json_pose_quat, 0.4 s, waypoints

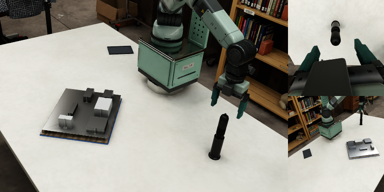R 177 499 997, 0 0 -100, 20 -98 0, 93. Camera 1039 1033 1687, -54 -62 -57, -78 62 7
{"arm": {"position": [0.177, 0.499, 0.997], "rotation": [0.000, -0.995, -0.102, 0.002], "gripper": 0.093}}

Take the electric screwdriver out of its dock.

{"arm": {"position": [0.177, 0.500, 0.985], "rotation": [0.001, -0.995, -0.102, 0.000]}}
